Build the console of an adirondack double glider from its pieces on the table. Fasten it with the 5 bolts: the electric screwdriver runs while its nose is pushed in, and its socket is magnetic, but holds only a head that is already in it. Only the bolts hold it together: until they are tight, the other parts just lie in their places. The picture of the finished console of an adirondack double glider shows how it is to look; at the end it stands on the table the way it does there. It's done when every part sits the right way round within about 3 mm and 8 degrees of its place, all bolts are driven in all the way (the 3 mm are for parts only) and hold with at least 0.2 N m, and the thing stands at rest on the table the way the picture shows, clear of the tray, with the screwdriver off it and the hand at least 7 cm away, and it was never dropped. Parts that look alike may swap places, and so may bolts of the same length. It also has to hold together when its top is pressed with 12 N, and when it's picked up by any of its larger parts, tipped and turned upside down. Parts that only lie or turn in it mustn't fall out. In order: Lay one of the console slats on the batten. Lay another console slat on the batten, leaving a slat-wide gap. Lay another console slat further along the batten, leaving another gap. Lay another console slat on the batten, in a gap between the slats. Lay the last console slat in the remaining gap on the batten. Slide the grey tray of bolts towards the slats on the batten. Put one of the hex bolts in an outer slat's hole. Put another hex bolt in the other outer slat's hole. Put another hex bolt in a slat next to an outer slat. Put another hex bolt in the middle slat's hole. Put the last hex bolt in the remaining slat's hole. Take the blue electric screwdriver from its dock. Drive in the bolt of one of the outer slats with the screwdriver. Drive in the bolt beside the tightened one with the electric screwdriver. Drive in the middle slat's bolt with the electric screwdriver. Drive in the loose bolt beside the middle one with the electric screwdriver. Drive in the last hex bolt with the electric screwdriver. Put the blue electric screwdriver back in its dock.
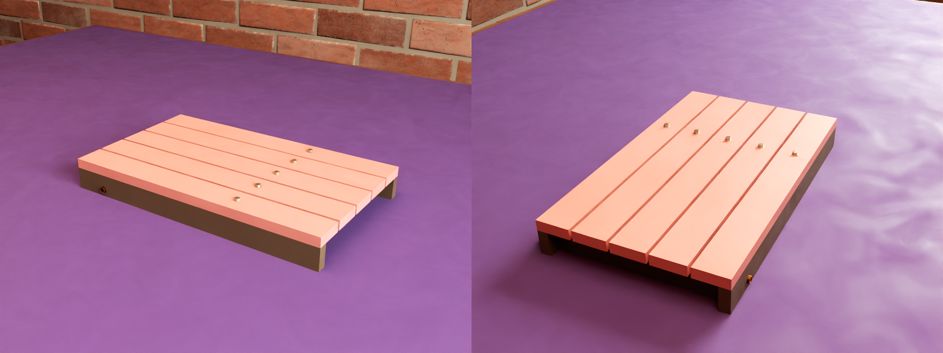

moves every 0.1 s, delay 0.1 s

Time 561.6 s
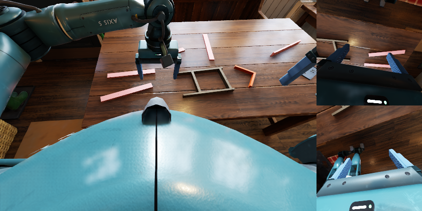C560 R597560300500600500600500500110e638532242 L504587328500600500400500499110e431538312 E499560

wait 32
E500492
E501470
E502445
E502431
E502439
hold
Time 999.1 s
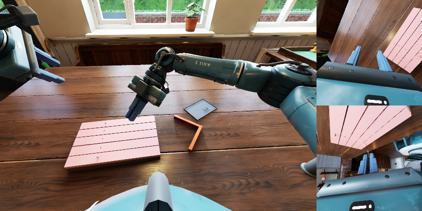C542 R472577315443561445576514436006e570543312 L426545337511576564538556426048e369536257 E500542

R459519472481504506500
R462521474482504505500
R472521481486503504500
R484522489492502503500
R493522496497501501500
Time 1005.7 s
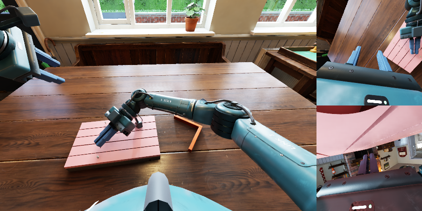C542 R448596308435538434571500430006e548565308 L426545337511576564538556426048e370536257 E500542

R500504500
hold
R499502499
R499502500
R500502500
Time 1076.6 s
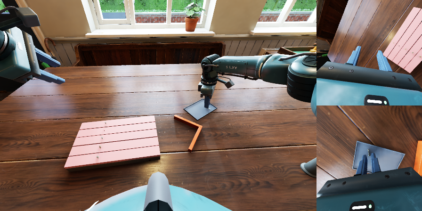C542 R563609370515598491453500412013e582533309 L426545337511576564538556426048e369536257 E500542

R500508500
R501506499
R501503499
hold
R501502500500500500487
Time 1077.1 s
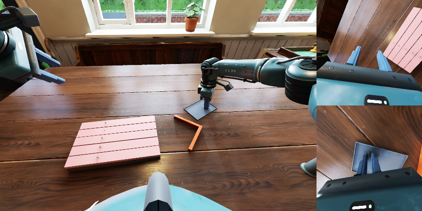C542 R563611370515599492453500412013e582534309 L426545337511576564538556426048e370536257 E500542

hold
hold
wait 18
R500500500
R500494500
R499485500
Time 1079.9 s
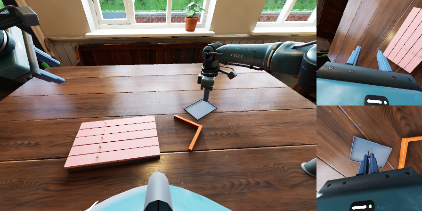C542 R553593366505599488461491408006e583525307 L426545337511577564538556426048e370536258 E500542

R458474482494490514500
R456477480494490515500
R453480480494490516500
R453484481495489516500
R451488481495489517500
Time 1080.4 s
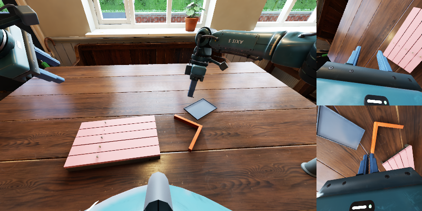C542 R529581356481595477485474405006e582523307 L426545337511576564538556426048e370536258 E500542

R449489479496490518500e494505504
R449489478497490519500
R450490478498490519500
R448492477498490519500
R448495477499491519500
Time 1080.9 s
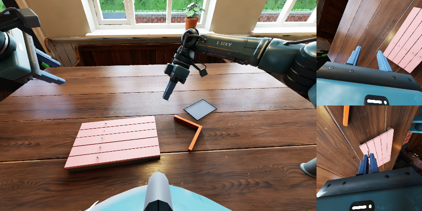C542 R501576344456583465514468406006e578529310 L426546337511577563538556426048e369536257 E500542

R449498478500492520500
R452500479500492520500e490519504
R454502480501492520500
R454507480502493520500
R453512480502494520500
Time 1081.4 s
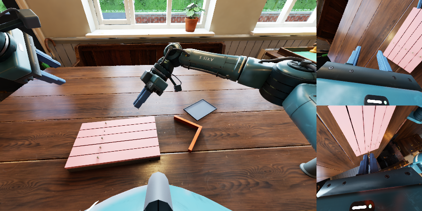C542 R475577332435563457538479410006e572541312 L426546337511576564538556426048e369536257 E500542

R454517480502495519500
R457520482503496518500
R459520483503496517500
R465518486502497515500
R477521490501498510500
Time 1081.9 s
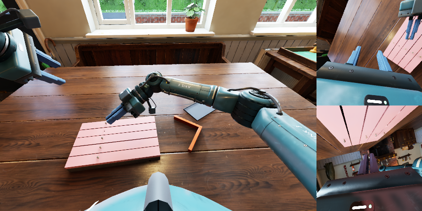C542 R452587322421540453550497413006e560560310 L426546337511577564538556426048e369536257 E500542

R490523496501499504500
R497520499
R499514499500500500500e499505499
R500508499
hold
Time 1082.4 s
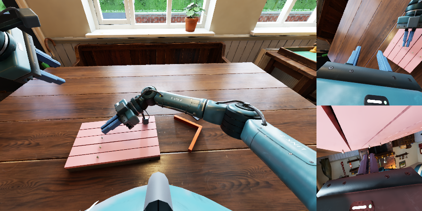C542 R449595321420537453551500414006e557566308 L426546337511577563538556426048e369536257 E500542

R500500500
hold
hold
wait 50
R499500502
R497499506
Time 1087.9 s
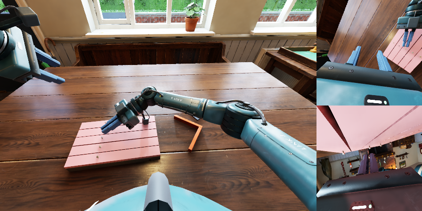C542 R449595321420538453551500414006e557565308 L426545337511576564538556426048e369536257 E500542

R495499510
R493500512
R493501511
R494503507
R497505504
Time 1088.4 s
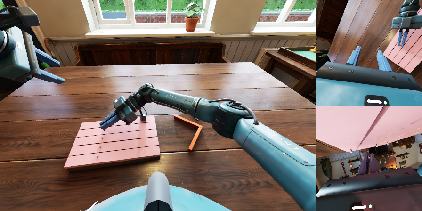C542 R446595327420537453551500414006e550565308 L426545337511576564538556426048e370536257 E500542

R499505502
R500504501
R499503500
R499502500
R500502500
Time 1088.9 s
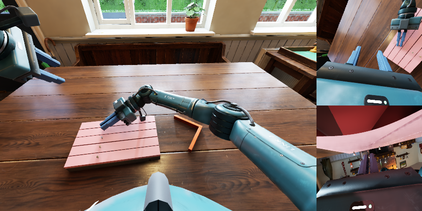C542 R445597327420538453551500414006e548566308 L426545337511576564538556426048e370536257 E500542

R500503500
hold
hold
R501500500
hold
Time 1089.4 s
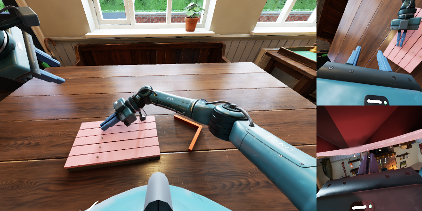C542 R445598327420538453551500414006e548566308 L426545337511576564538556426048e370536257 E500542

R500501500
R499501500
R499501500
R500502500
hold
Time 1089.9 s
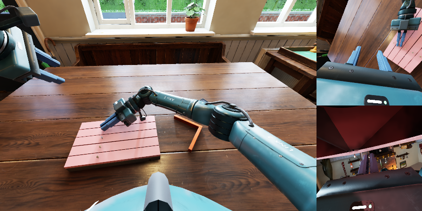C542 R445598327420537453551500414006e548566307 L426545337511576564538556426048e370536257 E500542

hold
hold
hold
R500499500500500500514
R500499500500500500507
R500500500
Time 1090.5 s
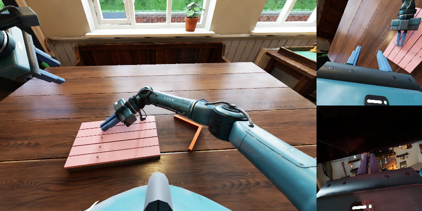C542 R445599327420538453551500414014e548566307 L426545337511576564538556426048e370536257 E500542

hold
hold
hold
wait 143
R501495500
R501488501500500500540
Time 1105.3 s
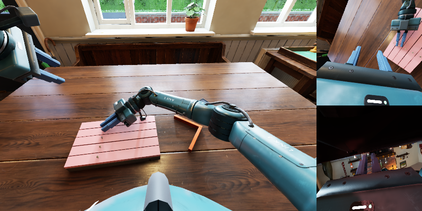C542 R446598327420538453551500414013e548566308 L426545337511576564538556426048e370536257 E500542

R506479503501500500540
R512473502502500499540
R526477501504500495500
R540486500507500492500
R550490499509500491500e549473503
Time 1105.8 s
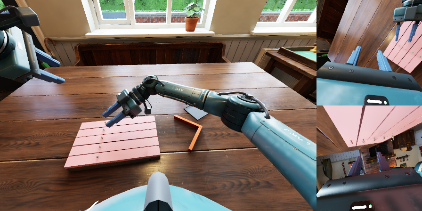C542 R457587328423546456550502414053e562558311 L426545337511576564538556426048e370536257 E500542

R553491497509499490500
R555491498510499490500
R555491499510499490500
R555490499509499489500
R555489498509499489500
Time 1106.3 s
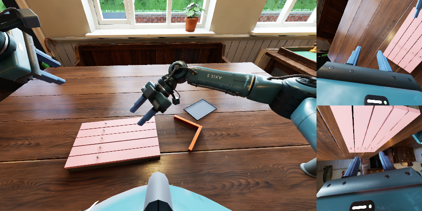C542 R486582327433567466552509415057e587544307 L426546337511576564538556426048e369536257 E500542

R554491498509499490500
R555492499509499489500e535478480
R554492498509499489500
R553491497509498489500
R555491497509498489500
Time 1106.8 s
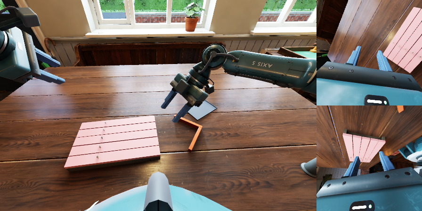C542 R515577326448583479555513417057e606533296 L426545337511576564538556426048e370536257 E500542

R558492499508498489500e528486472
R558491500508499488500
R556490500508498488500
R555491500508498488500
R557491501508498488500
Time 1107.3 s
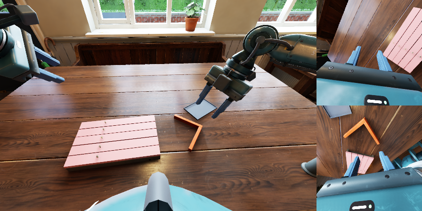C542 R545571325467594492560515421057e620527281 L426545337511576564538556426048e370536258 E500542

R557491501508498489500e519497471
R557491501508498489500
R555492499508499488500
R555492498508499488500
R555489497508498488500
